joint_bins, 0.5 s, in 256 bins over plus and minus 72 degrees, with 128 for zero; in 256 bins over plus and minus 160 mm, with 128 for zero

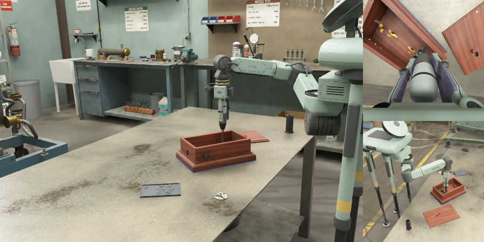R joints 64 108 -74 106 -68 100 37, 671 -61 944, 0 0 -100, 16 -99 0, 35. Torso joints 579. Base. Camera -55 1309 1359, 55 -79 -27, -82 -57 -3

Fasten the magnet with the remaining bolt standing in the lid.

127 131 131 123 132 132 127 0 128 128 128 128
